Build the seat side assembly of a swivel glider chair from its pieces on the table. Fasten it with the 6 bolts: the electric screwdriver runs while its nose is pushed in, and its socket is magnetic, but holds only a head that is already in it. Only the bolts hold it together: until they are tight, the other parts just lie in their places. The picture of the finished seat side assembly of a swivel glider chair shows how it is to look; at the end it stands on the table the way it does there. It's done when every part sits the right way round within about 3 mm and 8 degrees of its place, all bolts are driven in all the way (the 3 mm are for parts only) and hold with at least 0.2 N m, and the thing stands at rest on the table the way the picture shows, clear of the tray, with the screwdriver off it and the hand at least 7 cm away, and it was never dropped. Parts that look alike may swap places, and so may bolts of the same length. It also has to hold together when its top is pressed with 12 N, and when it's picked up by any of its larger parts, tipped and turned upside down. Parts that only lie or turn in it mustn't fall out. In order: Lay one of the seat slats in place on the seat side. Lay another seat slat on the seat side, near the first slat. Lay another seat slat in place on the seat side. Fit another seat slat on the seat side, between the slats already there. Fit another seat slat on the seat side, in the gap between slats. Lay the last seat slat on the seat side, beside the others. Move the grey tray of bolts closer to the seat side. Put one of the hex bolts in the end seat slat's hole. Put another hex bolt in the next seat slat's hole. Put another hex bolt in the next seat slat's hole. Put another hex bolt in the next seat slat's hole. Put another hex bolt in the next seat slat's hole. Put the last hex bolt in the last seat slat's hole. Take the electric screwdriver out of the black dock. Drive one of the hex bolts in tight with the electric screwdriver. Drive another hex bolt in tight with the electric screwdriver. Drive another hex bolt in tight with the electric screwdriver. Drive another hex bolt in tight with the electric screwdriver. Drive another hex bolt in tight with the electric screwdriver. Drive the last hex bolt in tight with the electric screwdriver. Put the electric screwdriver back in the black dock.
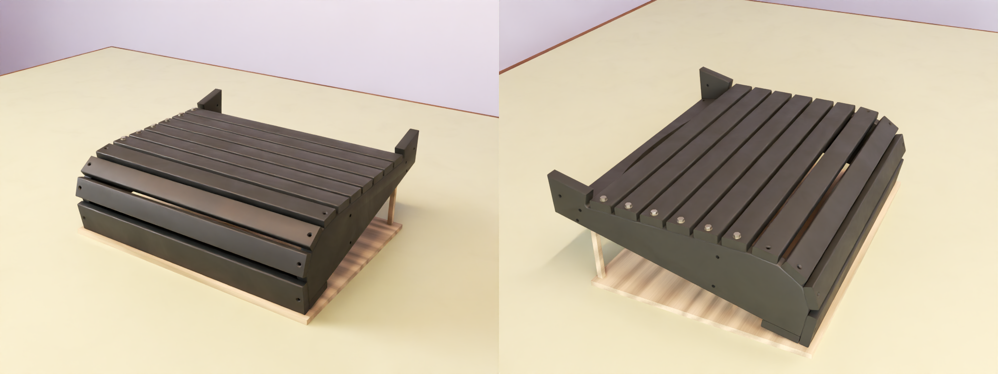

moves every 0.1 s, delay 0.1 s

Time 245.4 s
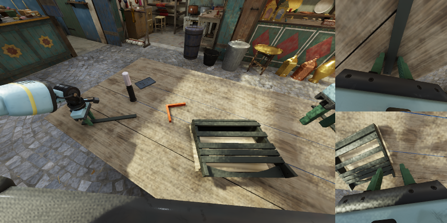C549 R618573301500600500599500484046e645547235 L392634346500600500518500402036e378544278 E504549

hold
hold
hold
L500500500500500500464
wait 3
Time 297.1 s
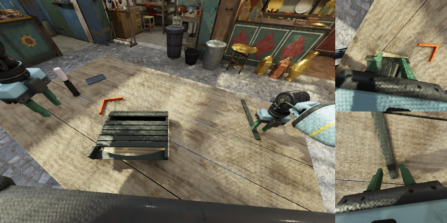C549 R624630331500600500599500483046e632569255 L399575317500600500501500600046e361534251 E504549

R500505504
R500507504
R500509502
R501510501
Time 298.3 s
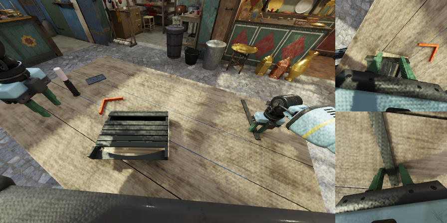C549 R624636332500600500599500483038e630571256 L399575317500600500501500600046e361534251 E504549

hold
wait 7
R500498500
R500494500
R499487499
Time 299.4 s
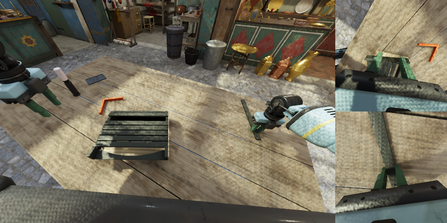C549 R624636332500600500599500483023e630571256 L399575317500600500501500600046e361534251 E504549

R498480498
R496477492
R490479483
R485486472
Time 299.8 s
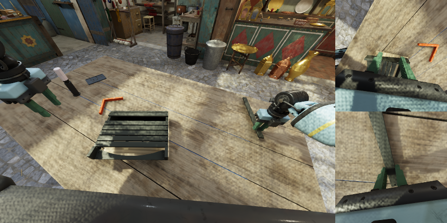C549 R623629331500600500599500483023e632568254 L399575317500600500501500600046e361534251 E504549

R479494463
R478500459
R479505461
R483510468
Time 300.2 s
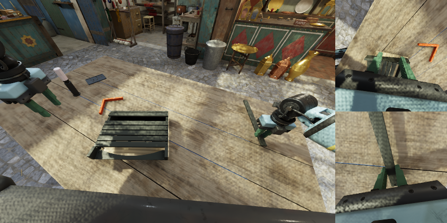C549 R616625317501600500599499483023e639565243 L399575317500600500501500600046e361534251 E504549

R488516479
R494517488
R497514495
R499509499
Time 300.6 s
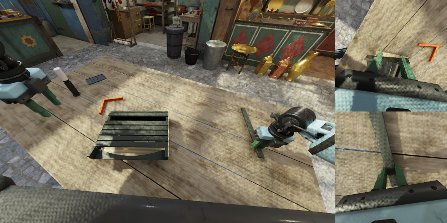C549 R610631306500600500599500483023e641565237 L399575317500600500501500600046e361534251 E504549

hold
hold
hold
hold
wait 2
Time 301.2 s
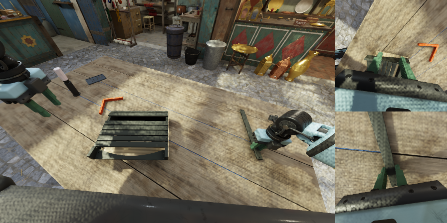C549 R610633306500600500599500483023e641566237 L399575317500600500501500600046e361534251 E504549

R500501500
R500504500
R500505500
R500505500
R500504500
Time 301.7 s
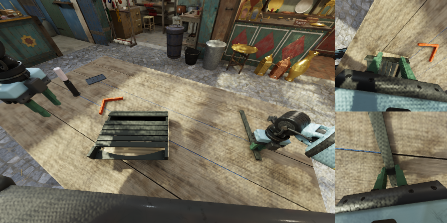C549 R610635306500600500599500483023e641566237 L399575317500600500501500600046e361534251 E504549

R500504500
R500503500
R500503500
R500503500
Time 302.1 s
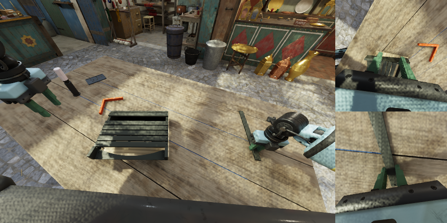C549 R610636306500600500599500483023e641567237 L399575317500600500501500600046e361534251 E504549

R500500500
hold
hold
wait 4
R500500500500500500517
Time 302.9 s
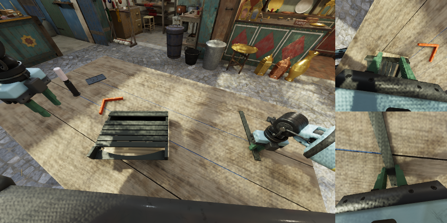C549 R610636306500600500599500483023e641567237 L399575317500600500501500600046e361534251 E504549

hold
hold
hold
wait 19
R500498500
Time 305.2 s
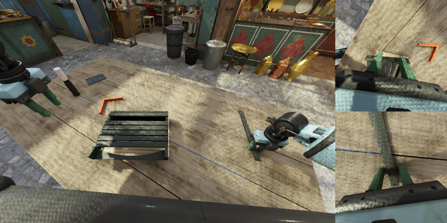C549 R610636306500600500599500483040e641567237 L399575317500600500501500600046e361534251 E504549

R500495500
R501489500500501500500
R501481501500503500500
R500477504500507500500
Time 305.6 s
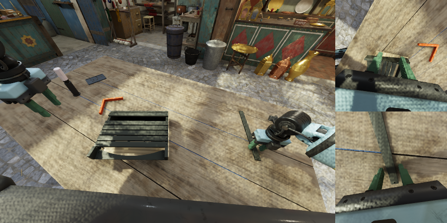C549 R610633306500600500598500482040e641566237 L399575317500600500501500600046e361534251 E504549

R501480509500516500500
R502487514500525500506
R503493518500533500500
R503498520500539500500
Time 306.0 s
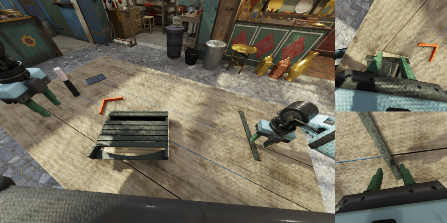C549 R611625311500600500590500455046e641565239 L399575317500600500501500600046e361534251 E504549

R503500522500541500500
R504500523500541500500
R504500522500541500500
R503499521500541500500
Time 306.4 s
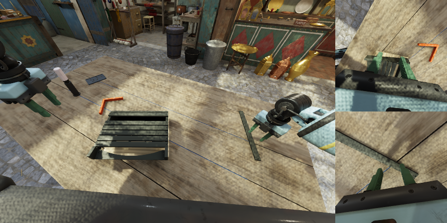C549 R612625320500600500548500412046e637569246 L399575317500600500501500600046e361534251 E504549

R503499521500541500500
R504500521500541500500
R504501521500542499500
R504500522500542499500
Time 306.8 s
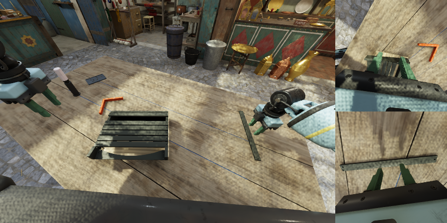C549 R614625329500600499489499401046e632572253 L399575317500600500501500600046e361534251 E504549

R504500522501541500500
R504500522501541500500
R504500522500541499500
R503500522500541499500
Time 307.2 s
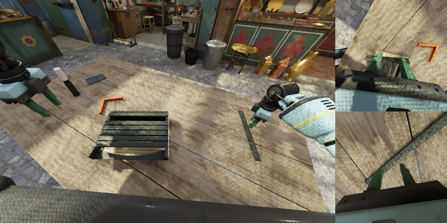C549 R615625339500600500433499426046e625573261 L399575317500600500501500600046e361534251 E504549

R503500522500541500500
R504500521500541500500
R504501521501540499500
R503503519501536499500
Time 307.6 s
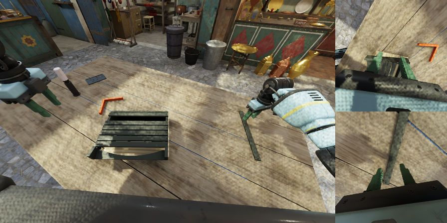C549 R617625348500600499402499478046e618572270 L399575317500600500501500600046e361534251 E504549

R502507515500528500500
R502509510500519500500
R501509505500510499500
R500507502501504499500
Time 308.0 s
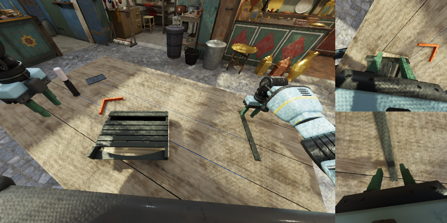C549 R618628353500600499401500515046e610571277 L399575317500600500501500600046e361534251 E504549

R500504501
R501501500500500500500
hold
R500500500
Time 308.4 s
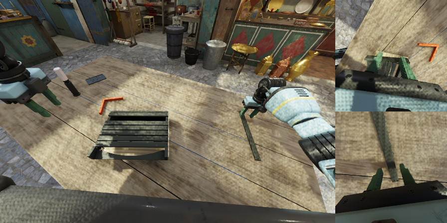C549 R618629354500600500401500517046e609571277 L399575317500600500501500600046e361534251 E504549

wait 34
R499501499500500500494
R498502497
R498505495
R499508495
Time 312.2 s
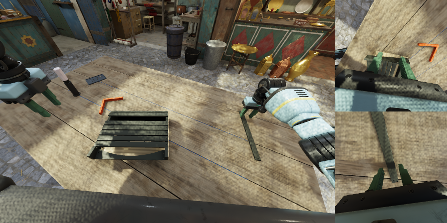C549 R617630353500600500401500517040e610572277 L399575317500600500501500600046e361534251 E504549

R499510497
R499510499
R500510500
R500508500
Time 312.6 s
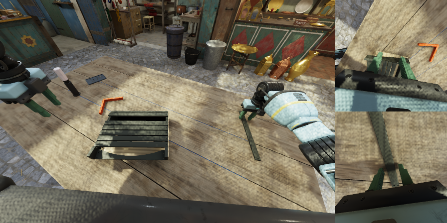C549 R617634352500600500401500517040e610574275 L399575317500600500501500600046e361534251 E504549

R500505500
hold
hold
R500500500500499500460
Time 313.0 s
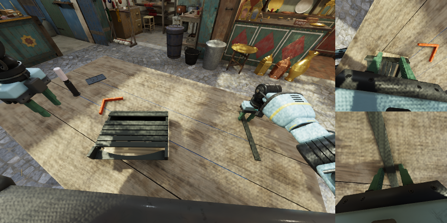C549 R617636352500600500401500517040e610574276 L399575317500600500501500600046e361534251 E504549

hold
R500500500500500500500
hold
hold
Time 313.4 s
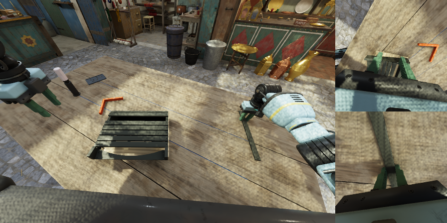C549 R617636352500600500401500516023e610574276 L399575317500600500501500600046e361534251 E504549

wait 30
R500497500
R500493500
R500485500
R500476500
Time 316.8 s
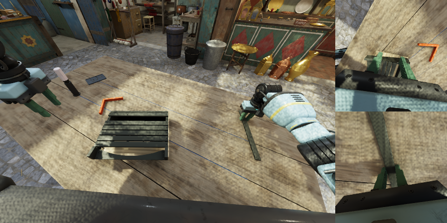C549 R617635352500600500401500516023e610574275 L399575317500600500501500600046e361534251 E504549

R501468499
R501464499
R500462499
R499462500
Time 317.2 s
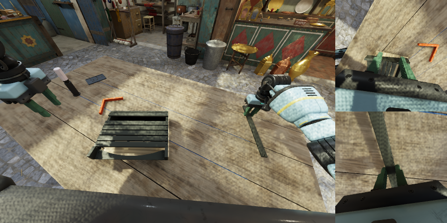C549 R617622352500600500401500516023e614570275 L399575317500600500501500600046e361534251 E504549

R497463500500501501500
R495464500500501502500 L500500500500500500494
R486469499500503507500 L504499499500501499500
R473476499500506513500 L509497499500501497500
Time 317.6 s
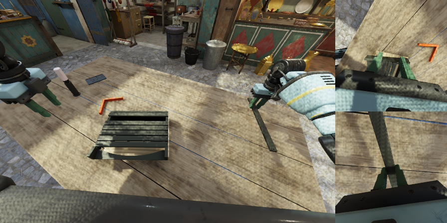C549 R616606352499600500401499517023e616564275 L399575317500600500501500600039e361534251 E504549

R460483500499509518500 L521495497500503493500
R450487499499511522500 L534492495499505489500
R445490498498511525500 L544490493499507486500
R444491498497511527500 L551487493500508483500
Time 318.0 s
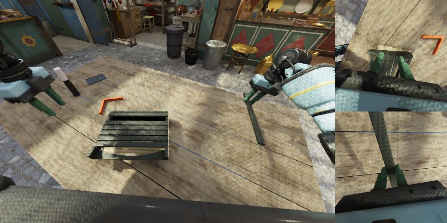C549 R600598351475597502408475529023e615565276 L407573316509600499505500600040e362534252 E504549

R442490498495511528500 L555486492501508482500
R442490498494511528500 L555485492501508481500e504495507
R443490498494510527500 L555485492502508481500
R445489497493510527500 L556485492503508481500
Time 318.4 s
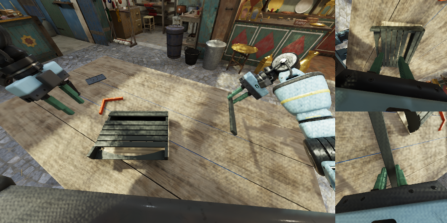C549 R576594351439580503430445546023e610574275 L430567313534594498517496599040e363533256 E504549

R445489497492509527500 L556485492503508481500
R446487497491507528500 L555484492503508481500
R446486497491506528500 L554485493504507481500e507499513
R447486497490505527500e473529495 L555485493504506480500
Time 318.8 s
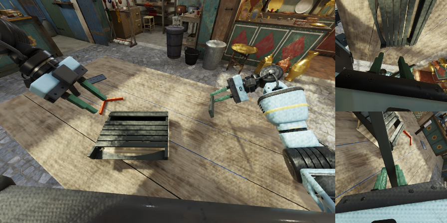C549 R552589349414550505463430561023e603586273 L454561309557582496526486596040e366533261 E504549

R448487498490504527500 L555483493505506480500e510500516
R448489498489503528500 L554484492505506481500
R449484498489502528500 L554481492506506481500
R449489497488500527500 L553485493506505481500
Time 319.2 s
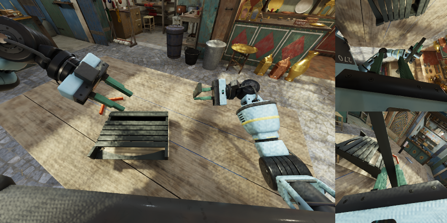C549 R529583349401513507496431573023e589597271 L477554306577563495529472592040e370533268 E504549

R453487497490499525500e456520495 L550484494506504481500e516505521
R457489497491499523500 L545485494506503483500
R468492498493499518500 L535487495505502487500
R479493499496499512500 L524491497503501491500
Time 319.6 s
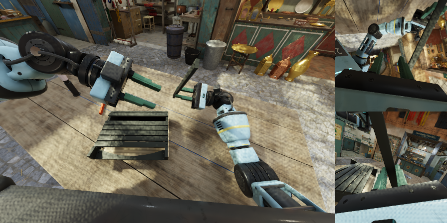C549 R509578347403477507518447583023e571605268 L498547303590542493526458587040e377535278 E504549

R489497499498499506500 L512496499501500495500
L505499499501500498500
hold
L500500500
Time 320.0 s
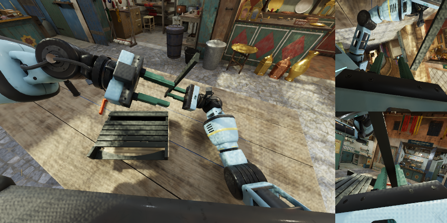C549 R503576347406466506523453585023e565606267 L505545302594534494523453585040e380536281 E504549

hold
hold
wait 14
L501499503
L503498508
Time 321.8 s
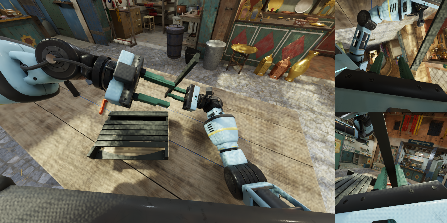C549 R503576347406466506523453585023e565606267 L505545302594534494523453585040e380536281 E504549

L505495515
L508493521
L509491525
L510491526
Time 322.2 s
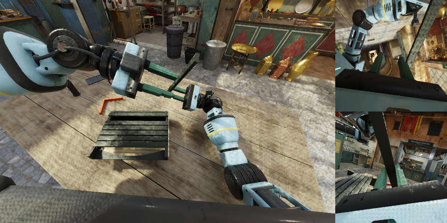C549 R503576347406466506523453585023e565606267 L507542310594535494523453585040e384536284 E504549

L510491525
L510493523
L510494518e514497509
Re499500500 L510496512
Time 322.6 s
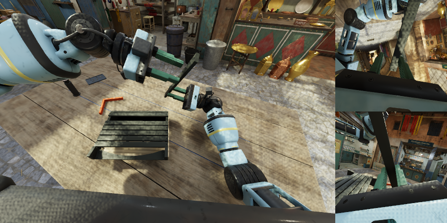C549 R503576347406466506523453585023e565606267 L511539320594535494523453585040e391536290 E504549

L508498508e509497505
Re500504500 L505501505500500500500
L503497502e502497502
Re501504500
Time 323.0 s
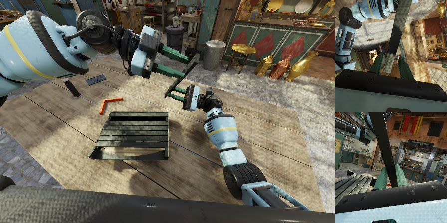C549 R503576347406466506523453585023e565605267 L514538323594534493523453585040e395535293 E504549

hold
hold
hold
hold
